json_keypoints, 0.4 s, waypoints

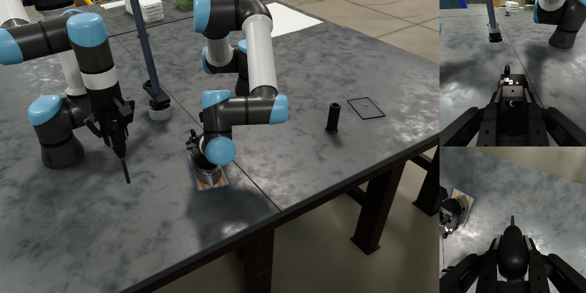R 501 -281 316, 0 -1 -100, 25 -97 1, 35. L 412 0 129, -85 22 -49, 24 97 0, 34. Camera 1306 -400 865, -70 36 -62, 49 87 -5
{"right": {"points": [500.2, -280.4, 436.5, 493.5, -254.4, 316.3, 507.6, -308.0, 316.7]}, "left": {"points": [514.2, -25.9, 186.8, 419.0, 25.9, 128.7, 405.9, -26.0, 128.5]}}

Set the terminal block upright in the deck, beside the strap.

{"right": {"points": [499.6, -280.2, 437.5, 497.9, -271.5, 317.4, 503.0, -290.8, 317.6]}, "left": {"points": [514.7, -24.5, 171.3, 418.2, 22.1, 113.1, 407.5, -20.2, 113.2]}}
